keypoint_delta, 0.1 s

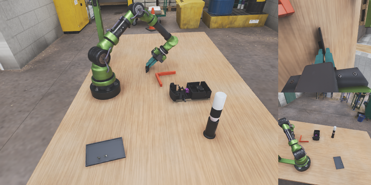R 37 555 1057, -70 71 -1, -71 -70 0, 9. Camera 579, -3 60 80, 100 5 0

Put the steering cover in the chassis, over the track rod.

R500501500493493500506506500
